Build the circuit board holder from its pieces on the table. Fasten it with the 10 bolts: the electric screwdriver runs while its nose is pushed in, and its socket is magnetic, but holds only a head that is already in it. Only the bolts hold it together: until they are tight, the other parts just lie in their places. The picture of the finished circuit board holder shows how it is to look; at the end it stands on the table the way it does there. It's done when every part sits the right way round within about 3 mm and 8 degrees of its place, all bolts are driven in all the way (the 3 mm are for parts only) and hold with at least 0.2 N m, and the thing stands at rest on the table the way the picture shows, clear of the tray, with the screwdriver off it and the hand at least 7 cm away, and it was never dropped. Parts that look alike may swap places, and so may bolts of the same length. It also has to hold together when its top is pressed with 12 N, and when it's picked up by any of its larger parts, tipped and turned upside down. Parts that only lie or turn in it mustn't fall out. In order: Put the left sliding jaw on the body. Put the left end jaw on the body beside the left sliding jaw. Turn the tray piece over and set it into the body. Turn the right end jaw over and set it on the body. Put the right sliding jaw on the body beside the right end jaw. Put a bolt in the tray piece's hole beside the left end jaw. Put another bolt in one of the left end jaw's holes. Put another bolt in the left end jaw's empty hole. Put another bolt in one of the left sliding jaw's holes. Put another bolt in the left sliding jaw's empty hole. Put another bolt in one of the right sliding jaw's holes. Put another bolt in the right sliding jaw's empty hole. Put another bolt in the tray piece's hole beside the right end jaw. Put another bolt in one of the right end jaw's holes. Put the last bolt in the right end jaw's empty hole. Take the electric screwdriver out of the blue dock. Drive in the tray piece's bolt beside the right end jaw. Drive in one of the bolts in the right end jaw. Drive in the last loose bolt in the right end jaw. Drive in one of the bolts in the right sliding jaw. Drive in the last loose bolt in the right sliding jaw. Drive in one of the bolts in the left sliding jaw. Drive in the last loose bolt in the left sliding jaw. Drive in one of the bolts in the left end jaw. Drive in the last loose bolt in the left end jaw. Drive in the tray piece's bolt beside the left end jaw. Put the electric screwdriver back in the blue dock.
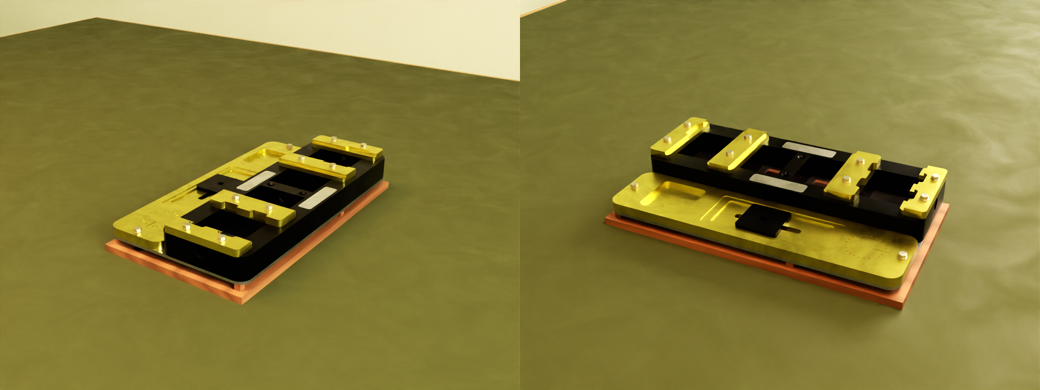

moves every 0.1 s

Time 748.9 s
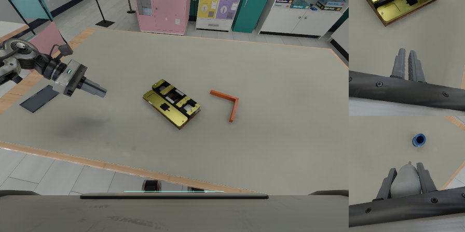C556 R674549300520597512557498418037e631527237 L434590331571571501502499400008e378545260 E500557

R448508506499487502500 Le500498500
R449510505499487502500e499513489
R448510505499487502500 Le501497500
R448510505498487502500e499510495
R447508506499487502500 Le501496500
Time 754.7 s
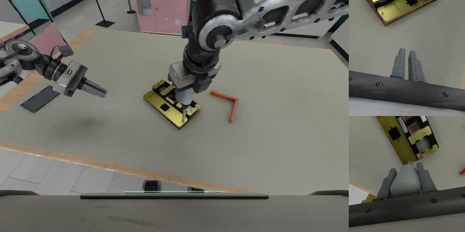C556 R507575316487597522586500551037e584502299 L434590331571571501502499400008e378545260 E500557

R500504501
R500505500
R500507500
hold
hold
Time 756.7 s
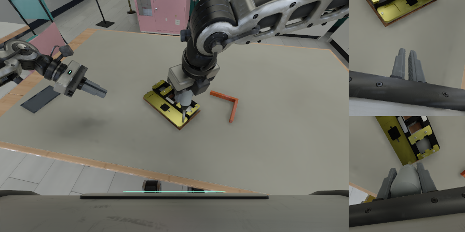C556 R507576316487597522586500551037e583503300 L434590331571571501502499400008e378545261 E500557

R501506500
R501507500
hold
R500506500
hold
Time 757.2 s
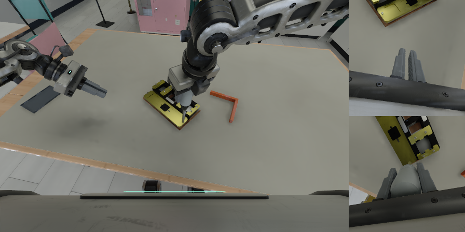C556 R507577316487597522586500551037e584503300 L434590331571571501502499400008e378545260 E500557

R500506500
hold
R500506500
hold
R500507500
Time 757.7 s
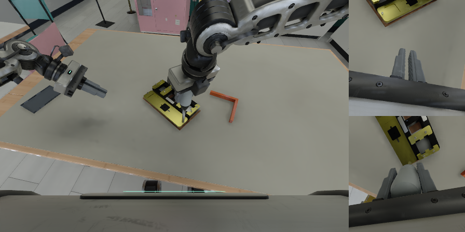C556 R507577316487597522586500551037e583503300 L434590331571571501502499400008e378545260 E500557

hold
hold
hold
hold
hold
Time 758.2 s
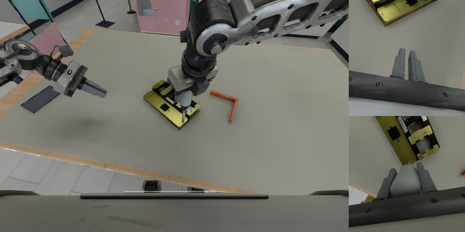C556 R507577316487597522586500551037e583504301 L434590331571571501502500400008e378545261 E500557

hold
hold
hold
hold
R500506500
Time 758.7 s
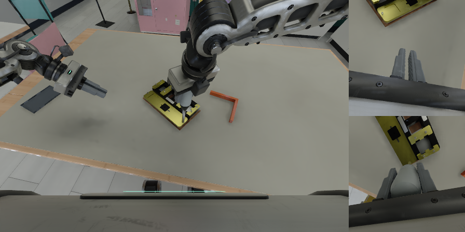C556 R507577316487597522586500551037e583504301 L434590331571571501502499400008e378545260 E500557

hold
hold
hold
hold
hold
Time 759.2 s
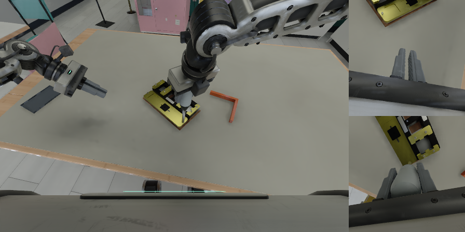C556 R507577316487597522586500551037e583504301 L434590331571571501502499400008e378545260 E500557

hold
hold
hold
hold
hold
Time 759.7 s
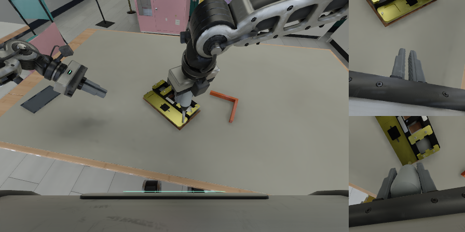C556 R507577316487597522586500551037e583504301 L434590331571571501502499400008e378545260 E500557

hold
hold
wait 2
R500500500
R500492500
R501483501
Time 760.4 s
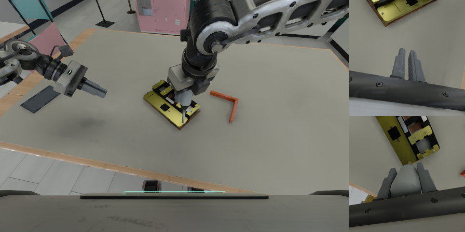C556 R507576316487597522586500551037e584503300 L434590331571571501502499400008e378545260 E500557

R501475502
R506476507
R514486515
R517494519e513500493
R514499515
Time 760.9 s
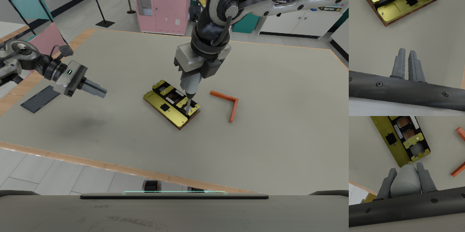C556 R512567322486597522586501551037e589501297 L434590331571571501502499400008e378545260 E500557

R508499509
hold
hold
hold
hold
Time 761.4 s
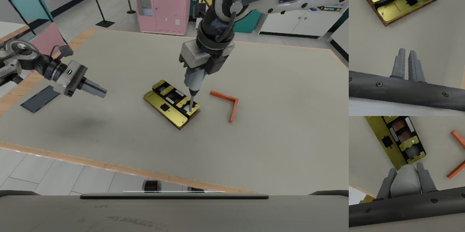C556 R514567324487597522586501551037e590501296 L434590331571571501502499400008e378545260 E500557

hold
hold
hold
hold
hold
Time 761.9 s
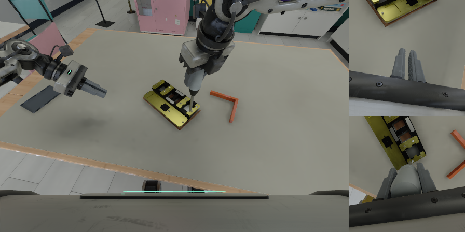C556 R514567324487597522586501551037e590501296 L434590331571571501502499400008e378545260 E500557

hold
hold
hold
hold
hold
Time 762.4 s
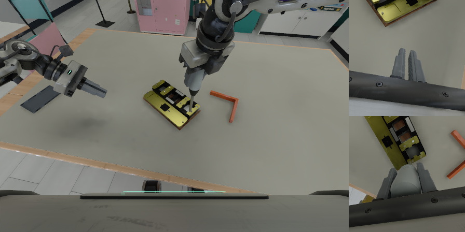C556 R514567324487597522586501551037e590501296 L434590331571571501502499400008e378545260 E500557

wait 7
R501499500
R503501502
R507504505
R507505504
R503505501
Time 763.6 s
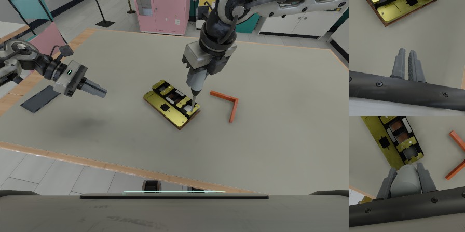C556 R516569326486597522586501551037e592503295 L434590331571571501502499400008e378545260 E500557

R500505500
R500505500
R501508500
R501509500
hold
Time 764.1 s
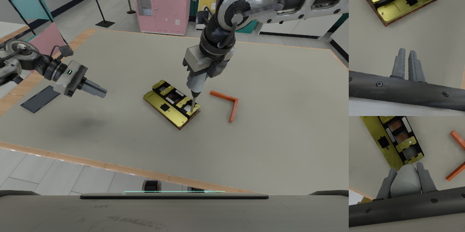C556 R516571326486597522586501551037e592504296 L434590331571571501502499400008e378545260 E500557

R500505500
hold
hold
hold
hold
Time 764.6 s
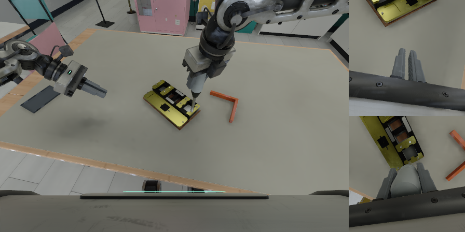C556 R516571326487597522586501551037e592504296 L434590331571571501502499400008e378545260 E500557

hold
R500505500
R500506500
hold
hold
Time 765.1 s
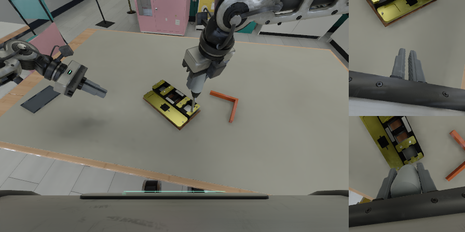C556 R516572326487597522586500551037e592504296 L434590331571571501502500400008e378545261 E500557

hold
R500506500
hold
hold
R501506500
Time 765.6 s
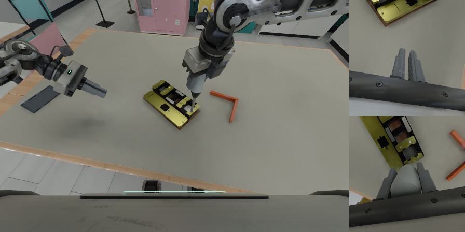C556 R516572326487597522586500551037e592504296 L434590331571571501502499400008e378545260 E500557

hold
R500506500
hold
R500507500
hold
